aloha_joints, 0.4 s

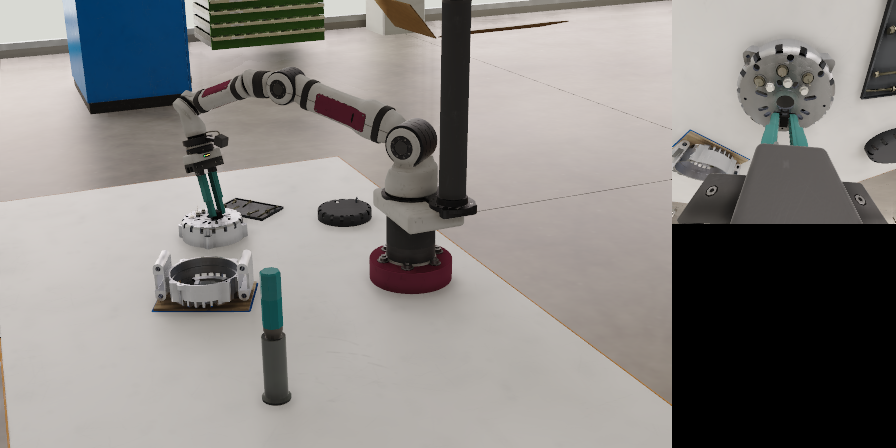R joints 52 68 43 -28 104 -19, 314 -374 829, -12 29 -95, -92 -39 0, 14. Camera 748 1583 1561, -32 -87 -36, -93 36 -2
[0.910, 1.191, 0.753, -0.497, 1.823, -0.327, 0.18]

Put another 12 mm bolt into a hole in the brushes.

[0.911, 1.197, 0.727, -0.510, 1.851, -0.339, 0.26]
